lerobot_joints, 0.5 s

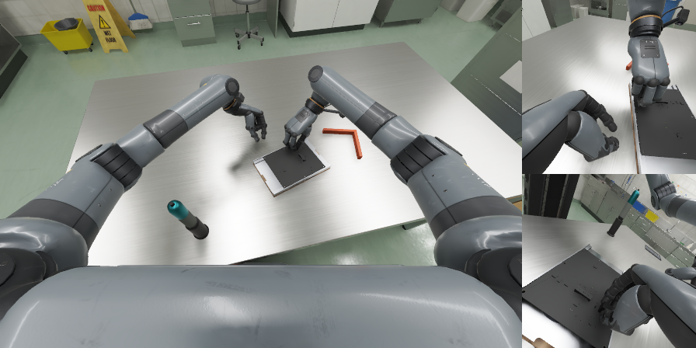R joints 53 33 -46 62 99 -92 -89, 569 -129 40, -10 1 -100, -51 86 6, 5, tips 17 36 123, 24 58 124, 6 58 124, -14 43 56. L joints 50 29 -47 72 83 -67 11, 594 5 62, -54 -27 -80, -73 63 28, 1, tips 17 -34 123, 25 -59 125, 6 -44 75, -13 -40 67. Torso joints 635. Base. Head 0 60. Camera 117 0 613, 50 0 -87, 0 -100 0
{"right_j1.pos": 52.6, "right_j2.pos": 32.5, "right_j3.pos": -45.7, "right_j4.pos": 62.4, "right_j5.pos": 98.6, "right_j6.pos": -92.4, "right_j7.pos": -88.8, "right_grip.pos": 6, "right_thumb_x.pos": 16.6, "right_thumb_y.pos": 35.7, "right_thumb_z.pos": 122.9, "right_index_x.pos": 24.5, "right_index_y.pos": 57.9, "right_index_z.pos": 124.4, "right_middle_x.pos": 5.6, "right_middle_y.pos": 57.5, "right_middle_z.pos": 124.2, "right_ring_x.pos": -13.5, "right_ring_y.pos": 42.6, "right_ring_z.pos": 56.2, "left_j1.pos": 50.4, "left_j2.pos": 28.6, "left_j3.pos": -47.4, "left_j4.pos": 72.3, "left_j5.pos": 83.4, "left_j6.pos": -67.4, "left_j7.pos": 11.3, "left_grip.pos": 1, "left_thumb_x.pos": 16.6, "left_thumb_y.pos": -34.1, "left_thumb_z.pos": 123.3, "left_index_x.pos": 24.5, "left_index_y.pos": -58.7, "left_index_z.pos": 125.0, "left_middle_x.pos": 5.6, "left_middle_y.pos": -43.5, "left_middle_z.pos": 75.0, "left_ring_x.pos": -13.1, "left_ring_y.pos": -40.2, "left_ring_z.pos": 66.7, "t1.pos": 634.6, "forward.pos": 0.0, "left.pos": 0.0, "turn_left.pos": 0.0, "pan.pos": -0.1, "tilt.pos": 59.9}

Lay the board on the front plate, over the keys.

{"right_j1.pos": 52.5, "right_j2.pos": 32.4, "right_j3.pos": -45.7, "right_j4.pos": 62.3, "right_j5.pos": 98.5, "right_j6.pos": -92.1, "right_j7.pos": -88.6, "right_grip.pos": 0, "right_thumb_x.pos": 20.6, "right_thumb_y.pos": 57.7, "right_thumb_z.pos": 113.9, "right_index_x.pos": 23.5, "right_index_y.pos": 43.9, "right_index_z.pos": 118.4, "right_middle_x.pos": 5.6, "right_middle_y.pos": 45.8, "right_middle_z.pos": 118.3, "right_ring_x.pos": -13.4, "right_ring_y.pos": 42.5, "right_ring_z.pos": 56.5, "left_j1.pos": 50.4, "left_j2.pos": 28.6, "left_j3.pos": -47.4, "left_j4.pos": 72.2, "left_j5.pos": 83.4, "left_j6.pos": -67.4, "left_j7.pos": 11.2, "left_grip.pos": 1, "left_thumb_x.pos": 16.7, "left_thumb_y.pos": -33.5, "left_thumb_z.pos": 123.3, "left_index_x.pos": 24.8, "left_index_y.pos": -59.1, "left_index_z.pos": 124.3, "left_middle_x.pos": 5.6, "left_middle_y.pos": -43.6, "left_middle_z.pos": 74.5, "left_ring_x.pos": -13.2, "left_ring_y.pos": -40.4, "left_ring_z.pos": 67.2, "t1.pos": 634.7, "forward.pos": 0.0, "left.pos": 0.0, "turn_left.pos": 0.0, "pan.pos": -0.2, "tilt.pos": 59.9}
